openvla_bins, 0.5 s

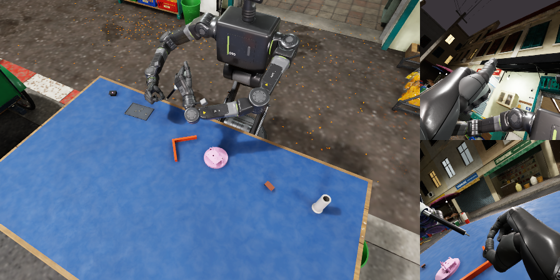R -252 -199 1258, 68 71 -19, -59 37 -71, 0, tips 18 39 106, 19 51 107, 7 43 69, -10 41 62, -21 40 56. L -87 -328 1114, 31 -85 43, 74 50 46, 0, tips 65 -95 79, 21 -45 85, 5 -39 79, -11 -35 74, -29 -47 75. Base. Camera 1065, -1 -59 -81

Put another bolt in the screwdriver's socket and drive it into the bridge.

128 128 128 128 128 128 0 128 128 128 128 128 128 128 128 128 128 128 128 128 128 128 128 128 128 128 128 128 0 128 128 128 128 128 128 128 128 128 128 128 128 128 129 128 123 145 128
